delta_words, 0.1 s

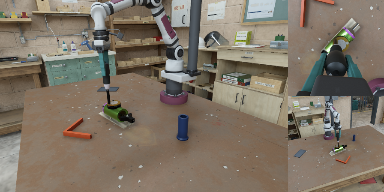R -177 163 764, 0 100 1, 15 -1 99, 38. Camera 408, -1 35 94, 100 3 0

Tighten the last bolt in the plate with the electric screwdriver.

R left 1 down 5 away 1 tipaway 0 close 10
